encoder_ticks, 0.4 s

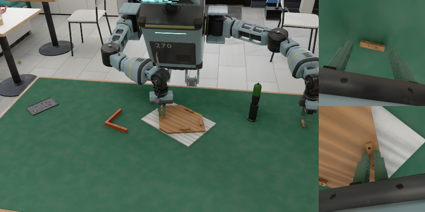R joints 114 8 -94 78 84 -84 58, 536 8 798, 0 0 -100, 21 -98 0, 10. L joints 122 69 -111 47 -75 76 66, 482 696 798, 0 0 -100, 100 -1 0, 68. Torso joints 353. Base. Camera 1770 258 1752, -79 -17 -59, -18 98 -4
3345,2137,979,2930,3006,1091,2706,10,3432,2830,787,2586,1190,2912,2798,68,353,0,0,2048

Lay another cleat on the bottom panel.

3344,2137,979,2930,3006,1092,2705,0,3425,2827,788,2584,1193,2905,2799,68,353,0,0,2048
